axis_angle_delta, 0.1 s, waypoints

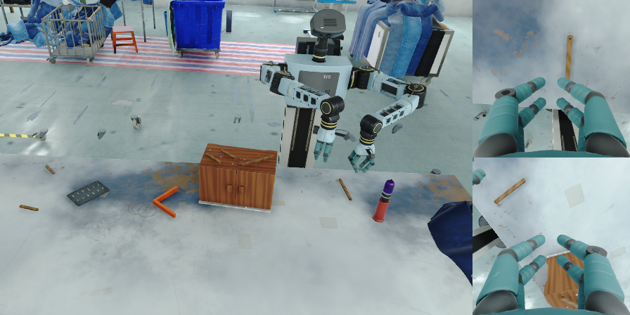R 598 -40 1007, 0 0 -100, 92 -40 0, 17, tips 19 -16 131, 19 16 131, -19 16 131, -19 -17 131. L 478 170 877, -1 1 -100, 8 -100 -1, 17, tips 18 17 131, 19 -17 131, -19 -16 131, -19 17 131. Base. Camera 1868 -400 1832, -83 1 -56, -2 100 5

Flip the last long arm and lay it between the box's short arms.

right position: -0.1 0.0 0.0; rotation: 0.56 0.12 0.82 0.5; gripper: 1.6; thumb: 0.0 0.0 0.0; index: 0.0 -0.1 0.0; middle: 0.0 0.0 0.0; ring: 0.0 0.1 0.0
left position: 1.0 -1.7 -2.9; rotation: -0.45 -0.58 0.68 1.3; gripper: 1.7; thumb: 0.0 0.0 -0.1; index: 0.0 0.0 -0.1; middle: 0.0 0.0 0.0; ring: 0.0 0.0 0.0
base: 0.0 0.0 0.0
